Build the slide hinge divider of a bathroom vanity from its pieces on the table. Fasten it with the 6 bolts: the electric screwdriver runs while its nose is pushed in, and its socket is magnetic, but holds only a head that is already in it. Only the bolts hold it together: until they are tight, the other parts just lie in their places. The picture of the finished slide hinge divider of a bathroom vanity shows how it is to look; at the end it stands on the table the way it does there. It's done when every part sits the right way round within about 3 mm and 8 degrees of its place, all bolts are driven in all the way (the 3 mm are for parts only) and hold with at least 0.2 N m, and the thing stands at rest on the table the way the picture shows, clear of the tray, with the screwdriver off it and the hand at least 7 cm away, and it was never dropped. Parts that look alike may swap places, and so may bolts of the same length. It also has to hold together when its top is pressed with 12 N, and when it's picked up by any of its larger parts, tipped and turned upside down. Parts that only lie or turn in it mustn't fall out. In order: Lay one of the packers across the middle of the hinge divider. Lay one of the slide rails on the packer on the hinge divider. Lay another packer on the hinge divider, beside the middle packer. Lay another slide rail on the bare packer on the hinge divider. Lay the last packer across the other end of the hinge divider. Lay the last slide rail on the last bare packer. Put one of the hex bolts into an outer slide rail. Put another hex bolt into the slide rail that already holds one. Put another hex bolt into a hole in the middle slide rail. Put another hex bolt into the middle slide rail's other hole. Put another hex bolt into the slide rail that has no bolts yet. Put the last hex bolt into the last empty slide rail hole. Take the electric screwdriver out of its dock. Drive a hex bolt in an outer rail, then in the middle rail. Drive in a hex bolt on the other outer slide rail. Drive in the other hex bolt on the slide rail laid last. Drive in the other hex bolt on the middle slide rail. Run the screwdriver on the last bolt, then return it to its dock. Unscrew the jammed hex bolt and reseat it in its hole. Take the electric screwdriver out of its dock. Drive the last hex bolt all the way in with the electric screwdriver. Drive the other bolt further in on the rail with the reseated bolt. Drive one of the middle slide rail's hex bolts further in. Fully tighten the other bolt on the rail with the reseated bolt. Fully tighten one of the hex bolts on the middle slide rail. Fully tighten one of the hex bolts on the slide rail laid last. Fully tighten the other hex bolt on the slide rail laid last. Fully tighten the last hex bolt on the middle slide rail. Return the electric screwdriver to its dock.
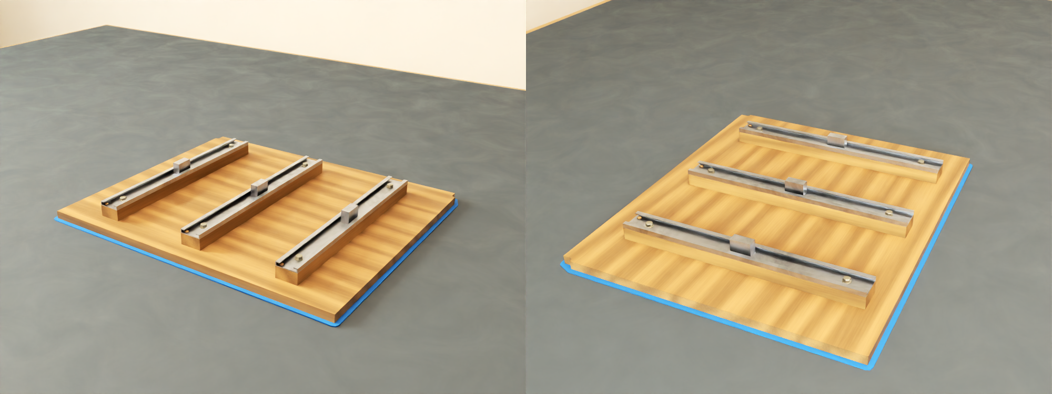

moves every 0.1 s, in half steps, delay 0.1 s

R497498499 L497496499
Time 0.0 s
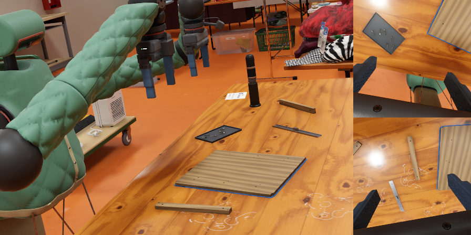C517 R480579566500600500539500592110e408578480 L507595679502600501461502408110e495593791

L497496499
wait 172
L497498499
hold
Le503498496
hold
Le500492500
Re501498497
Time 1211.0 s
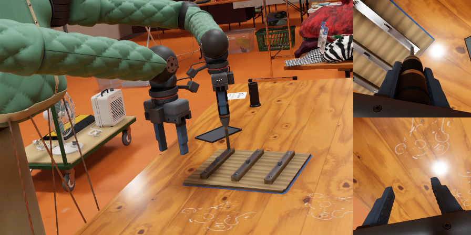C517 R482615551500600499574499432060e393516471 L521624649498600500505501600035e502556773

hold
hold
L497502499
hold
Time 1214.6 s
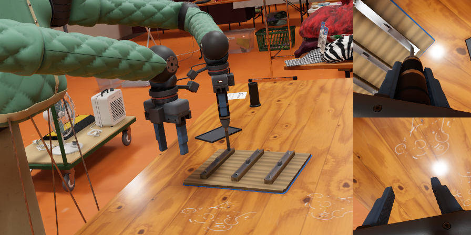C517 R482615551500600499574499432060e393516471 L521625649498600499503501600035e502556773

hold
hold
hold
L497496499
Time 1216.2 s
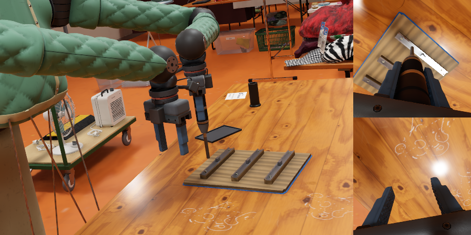C517 R482615551500600499574499433060e393516470 L501617617499600499505501600035e513562742

L477496469
L484498481e505502470
L490500489
L495502496
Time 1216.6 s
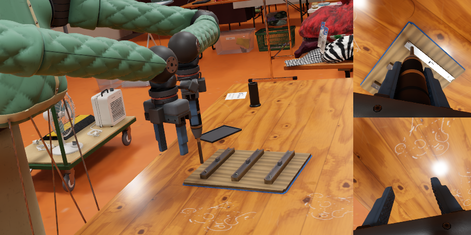C517 R482614550500600499574499432060e393516471 L498617611499600499505501600035e515562736

L496504500
L499502503
hold
hold
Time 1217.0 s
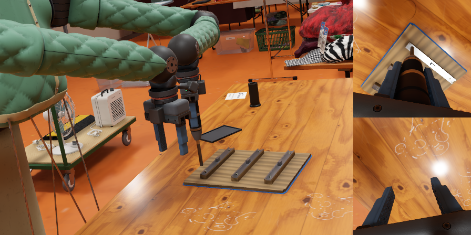C517 R482615550500600499574499432060e393516470 L498619611499600499505501600035e514563735

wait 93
L499500503
L505510504
L508516503
L508514503
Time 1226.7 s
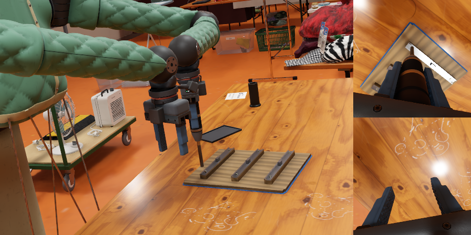C517 R482615550500600499574499432060e393516470 L498621611498600499505501600035e514564736

L504508503
L499506503
L498504501
L498506501
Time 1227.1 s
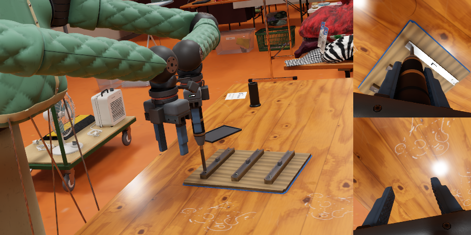C517 R482615551500600499574499432060e393516470 L499623611499600499505501600035e514565736

L498508501500500500500
L498508501
L498510501
L499510503
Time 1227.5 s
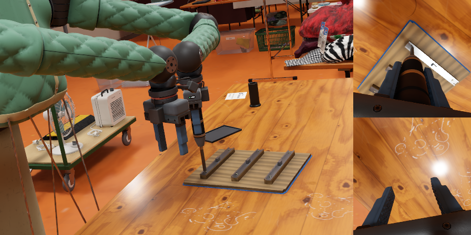C517 R482615551500600499574499432060e393516471 L499624611499600500505500600035e514565735

L496510502
hold
L496506502
hold
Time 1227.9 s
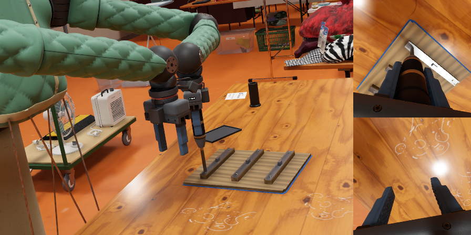C517 R482615551500600499574499432060e393516471 L499625611499600500505500600035e514566735

hold
hold
L499506503
hold
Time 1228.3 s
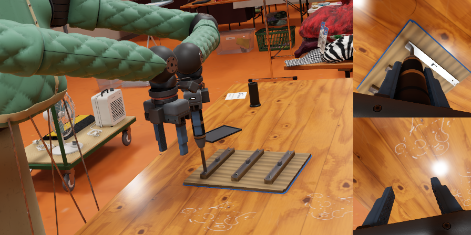C517 R482615551500600499574499432060e393516471 L500625611499600500505500600035e514566735

hold
hold
L496506502
hold
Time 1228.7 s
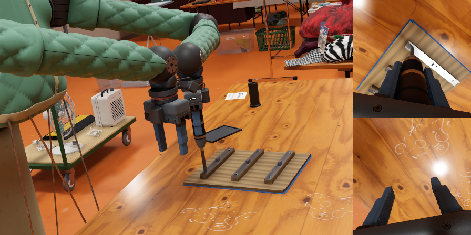C517 R482615551500600499574499432060e393516471 L500625611499600500505500600035e514566735

hold
L499508503
hold
hold
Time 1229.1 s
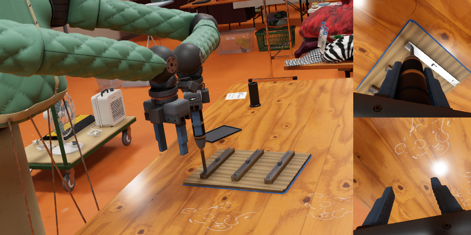C517 R482615551500600499574499432060e393516471 L500625611499600500505500600035e513566735

hold
L496508502
L496500502
L496486502
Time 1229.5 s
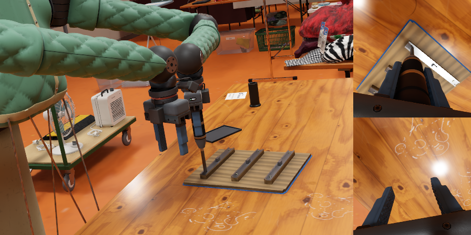C517 R482615551500600499574499432060e393516471 L500625611499600500505500600035e514566735

L504468498
L514452493
L535452480
L557474466
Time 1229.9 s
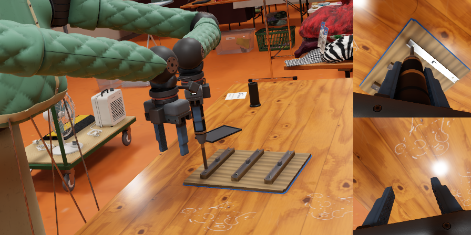C517 R482615550500600499574499432060e393516470 L501620610499600499505501600035e514563735

L564492463
L557494466
L543494478
L530494485
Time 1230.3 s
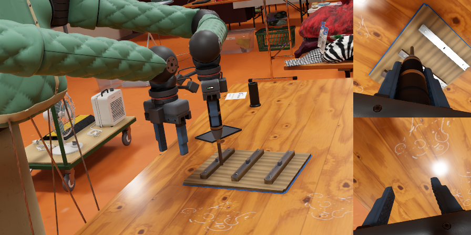C517 R482615550500600499574499432060e393516471 L515617602498600500505500600035e517561727

L518498491499500498500
L511498495
L508502498
L504504500
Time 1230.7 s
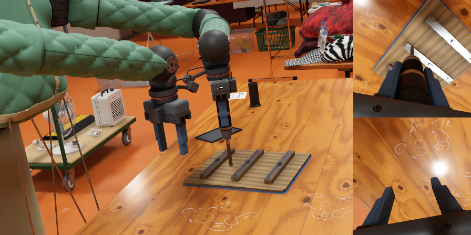C517 R482615551500600499574499432060e393516470 L519617600499600500505500600035e517561725

L499504503
hold
hold
hold
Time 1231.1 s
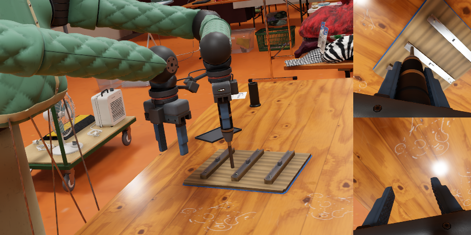C517 R482615550500600499574499432060e393516470 L519619600499600500505501600035e517562725

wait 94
L501498502
L504506500
L508514498e500504487
L508516498
L506512499
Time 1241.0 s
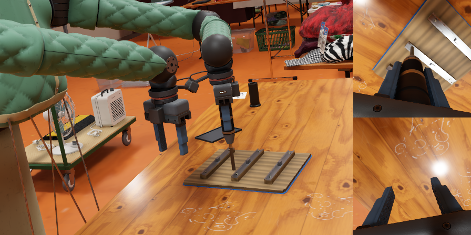C517 R482615550500600499574499432060e393516470 L520621599499600500505500600035e517562725

L501510502
L499504503
L499504503
L498508501
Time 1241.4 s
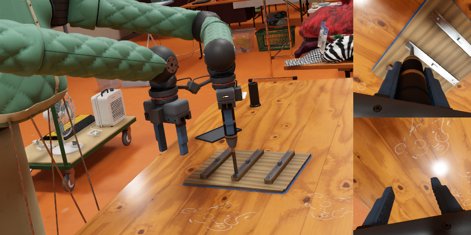C517 R482615550500600499574499432060e393516470 L521623599499600500505501600035e516563724

L498510501
L499510503
L501510502
L501512502
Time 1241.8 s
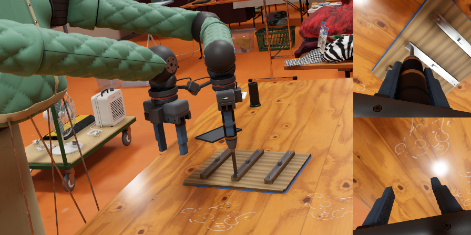C517 R482615550500600499574499432060e393516471 L521624598498600500505500600035e516563724

hold
hold
hold
hold
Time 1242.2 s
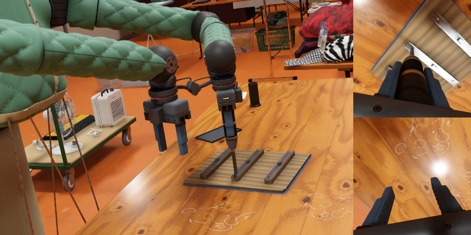C517 R482615551500600499574499432060e393516471 L521625599499600501505499600035e516563723

hold
hold
hold
L498508501
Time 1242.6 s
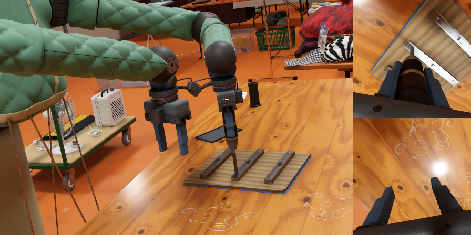C517 R482615551500600499574499432060e393516471 L521625599499600501505499600035e516563723

hold
hold
hold
hold
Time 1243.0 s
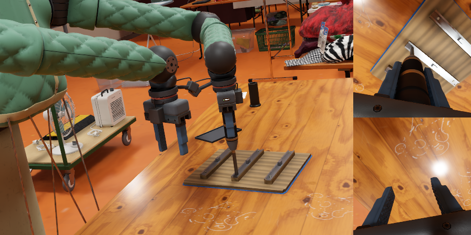C517 R482615550500600499574499432060e393516471 L521625599499600501505499600035e516563723

L496508502
L496504502
L498490501
L496474502
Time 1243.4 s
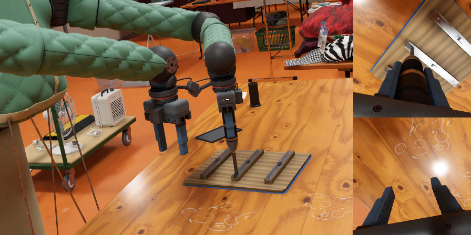C517 R482615550500600499574499432060e393516471 L521625599499600501505499600035e516563724

L482458509
L463444519
L435462535
L419484544
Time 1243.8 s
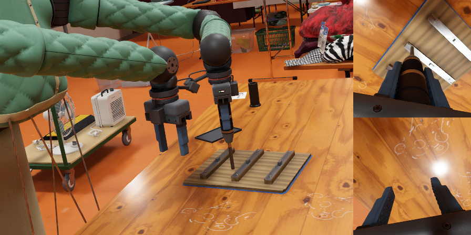C517 R482615550500600499574499432060e393516470 L516617601499600499505501600035e516561728

L423496542
L438498536e497506520
L455498525
L468496516
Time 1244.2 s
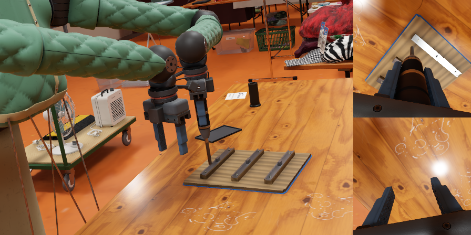C517 R482614551500600499574499432060e393516470 L502617608499600499505501600035e515562733

L479498511
L488502508
L494504505
L497506504
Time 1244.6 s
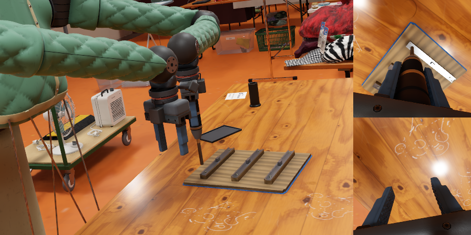C517 R482615550500600499574499432060e393517470 L498618611499600499505501600035e515563735

hold
hold
hold
hold
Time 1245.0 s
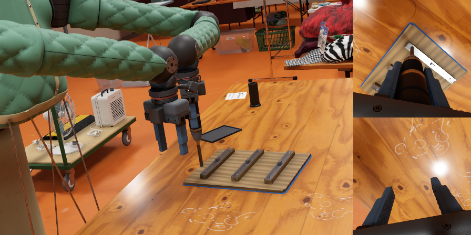C517 R482615551500600499574499432060e393517470 L498619611499600499505501600035e515563735

hold
hold
hold
hold
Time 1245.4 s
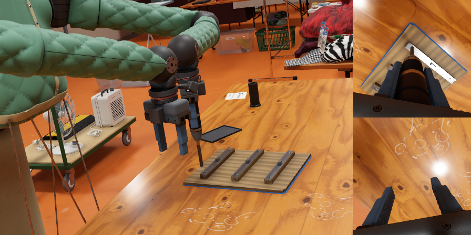C517 R482615551500600499574499432060e393517470 L498619611499600499505501600035e515563735

hold
hold
hold
hold
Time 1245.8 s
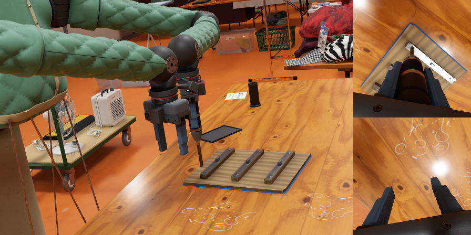C517 R482615550500600499574499432060e393517470 L498619611499600499505501600035e515563735

hold
hold
hold
hold
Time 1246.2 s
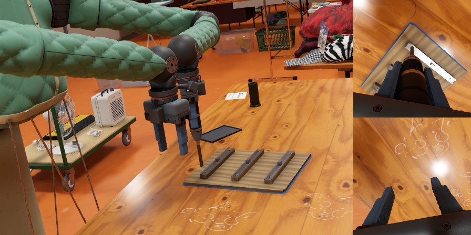C517 R482615550500600499574499432060e393517470 L498619611499600499505501600035e515563735

hold
hold
hold
hold
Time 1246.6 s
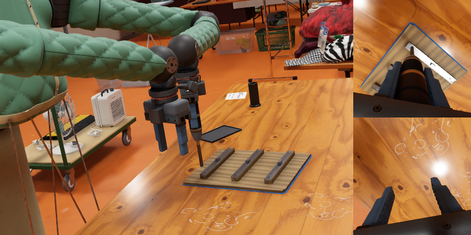C517 R482615550500600499574499432060e393517470 L498619611499600499505501600035e515563735

hold
hold
hold
hold
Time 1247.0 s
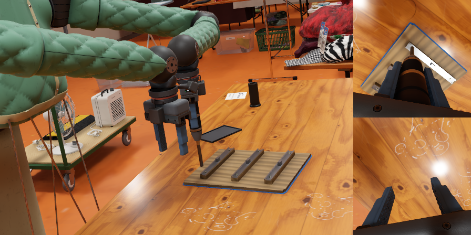C517 R482615550500600499574499432060e393517470 L498619611499600499505501600035e515563735

hold
hold
hold
hold
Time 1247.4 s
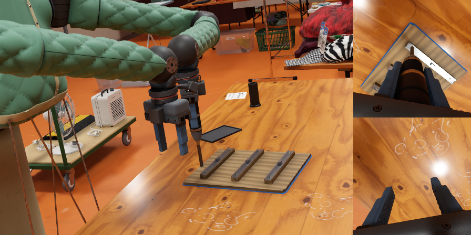C517 R482615550500600499574499432060e393517470 L498619611499600499505501600035e515563735

hold
hold
hold
hold
